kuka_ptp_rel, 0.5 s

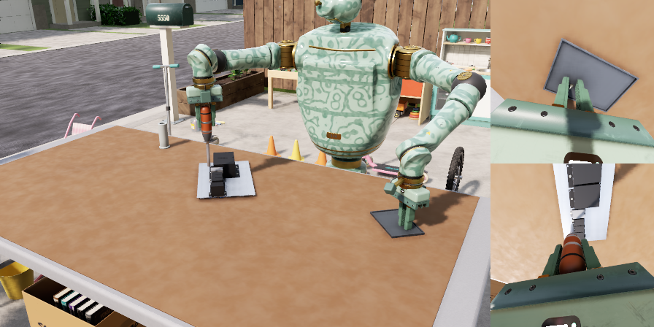R joints 99 38 -77 74 130 -125 34, 599 -271 232, 1 1 -100, -71 71 0, 35. L joints 98 50 -118 75 116 -71 -172, 549 385 15, 0 0 -100, -59 -81 0, 14. Torso joints 268. Base. Camera 1736 634 662, -77 -51 -37, -54 84 -3

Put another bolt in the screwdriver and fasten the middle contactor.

R: PTP_REL {A1 0.07, A2 -0.03, A3 -0.03, A4 0.01, A5 0.08, A6 -0.04, A7 0.08}
R: GRIP(0.0)
L: PTP_REL {A1 0.31, A2 2.78, A3 -0.19, A4 2.97, A5 -1.22, A6 0.11, A7 0.32}
